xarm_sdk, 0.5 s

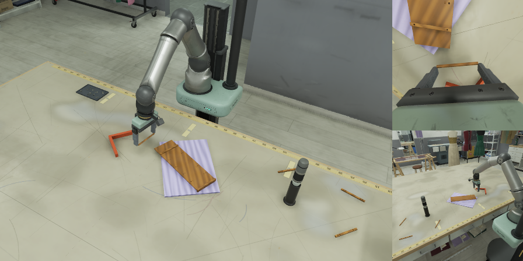R 581 21 80, -1 -9 -100, 99 -16 0, 96. Base. Camera 1446 676 1030, -69 -33 -65, -47 88 5
arm.set_servo_cartesian([580.6, 21.2, 80.4, -180.0, 5.2, 81.0])
arm.set_gripper_position(742)
base.move(0.0, 0.0, 0.0)

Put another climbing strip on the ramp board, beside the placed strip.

arm.set_servo_cartesian([573.5, 93.5, 80.6, -179.8, 25.3, 74.3])
arm.set_gripper_position(673)
base.move(0.0, 0.1, 0.0)
